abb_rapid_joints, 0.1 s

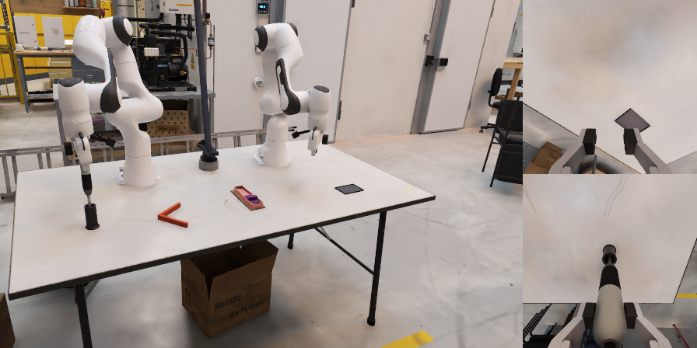R joints 20 -21 -56 146 -20 50 -111, 412 -608 243, 0 4 -100, 100 1 0, 30. L joints -23 -16 29 158 13 37 40, 440 331 191, 0 -1 -100, -71 71 0, 30. Camera 1811 -701 746, -81 45 -37, 47 88 5
T_ROB_R: MoveAbsJ [19.9,-21.1,-55.9,145.6,-20.2,49.6,-110.8], vmax, fine, tool0;
T_ROB_R: g_MoveTo 30.3;
T_ROB_L: MoveAbsJ [-22.7,-16.1,29.0,158.1,13.4,37.0,39.7], vmax, fine, tool0;
T_ROB_L: g_MoveTo 30.0;

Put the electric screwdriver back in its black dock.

T_ROB_R: MoveAbsJ [22.6,-17.2,-59.6,147.1,-18.4,44.6,-112.6], vmax, fine, tool0;
T_ROB_R: g_MoveTo 20.4;
